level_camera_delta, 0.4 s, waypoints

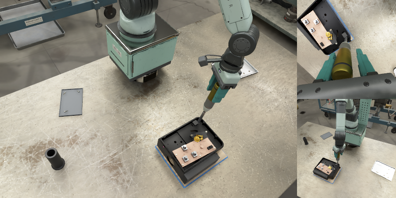R 279 595 488, -8 99 -8, -15 7 99, 47. Camera 829, 6 80 60, 100 -8 0

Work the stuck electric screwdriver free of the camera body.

R496500503500468500499
